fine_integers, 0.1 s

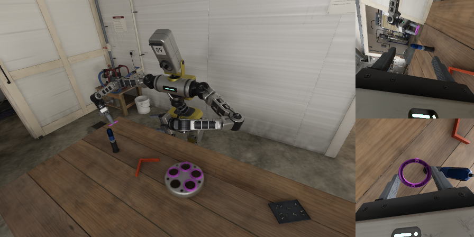R 388 -346 166, 0 49 -87, 52 74 42, 73. L 385 71 281, 0 -97 -24, -8 24 -97, 86. Base. Camera 1023 673 854, -69 -48 -54, -53 85 -7
38782,-34576,16561,-7863,-27998,-7355,7332,38473,7075,28134,972,-24346,18989,8611,0,0,0

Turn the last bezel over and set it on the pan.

37494,-29703,18845,-9011,-26163,-9277,6856,37326,5045,30807,929,-22348,21171,8611,-12,-4,-1
